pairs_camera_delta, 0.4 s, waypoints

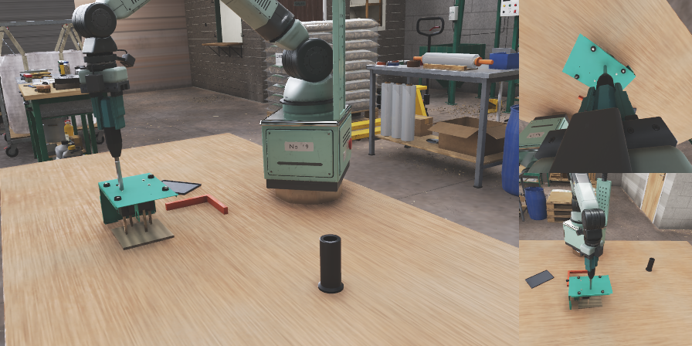R -337 -113 1116, 7 95 29, -96 -1 28, 34. Camera 479, -5 -96 -29

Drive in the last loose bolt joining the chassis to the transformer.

position x=+0 y=+3 z=+1 rotation rx=-0.1 ry=+0.0 rz=+0.0 grip=-10
